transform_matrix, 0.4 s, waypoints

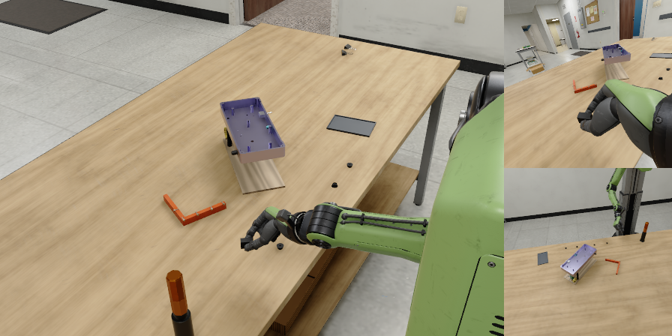R 513 -372 136, 61 35 -71, 49 -87 0, 2, tips 15 35 124, 16 59 125, 7 45 62, -11 43 56. Base. Camera 108 366 937, 38 -72 -58, -90 -44 -4
matrix: 0.620 0.492 0.611 0.513 0.348 -0.870 0.348 -0.372 0.703 -0.003 -0.711 0.136; gripper: 0.002; thumb: 0.015 0.035 0.124; index: 0.016 0.059 0.125; middle: 0.007 0.045 0.062; ring: -0.011 0.043 0.056
base: 0.000 0.000 0.000

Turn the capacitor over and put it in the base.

matrix: 0.620 0.492 0.611 0.513 0.348 -0.870 0.349 -0.372 0.703 -0.004 -0.711 0.076; gripper: 0.001; thumb: 0.017 0.042 0.122; index: 0.017 0.051 0.122
base: 0.000 0.000 -0.001
